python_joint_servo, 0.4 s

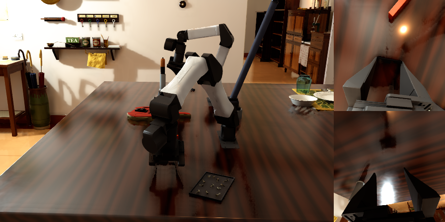R joints -15 -18 117 70 89 -5, 247 -351 887, 18 -3 -98, 17 98 0, 72. L joints -55 41 80 76 76 36, 304 535 780, 5 -37 -93, -100 -6 -3, 62. Camera 263 1599 1262, 4 -96 -28, -100 -4 1
right.servo_j([-0.259, -0.310, 2.046, 1.218, 1.557, -0.082])
right.gripper.move(0.072)
left.servo_j([-0.965, 0.707, 1.398, 1.325, 1.321, 0.621])
left.gripper.move(0.062)

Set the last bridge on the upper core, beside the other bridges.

left.servo_j([-0.854, 0.519, 1.452, 1.295, 1.567, 0.826])
left.gripper.move(0.060)
